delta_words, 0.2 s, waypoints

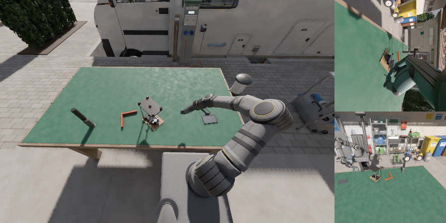R 122 663 467, -19 83 52, -91 4 -41, 0, tips 15 34 90, 16 45 92, 5 37 59. Base. Head 1 55. Camera 799, 0 82 58, 100 0 0

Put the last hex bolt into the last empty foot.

R left 43 up 26 near 4 tipaway 7 ccw 9 tipleft 2t500501499i500499499m500500500 B500500500
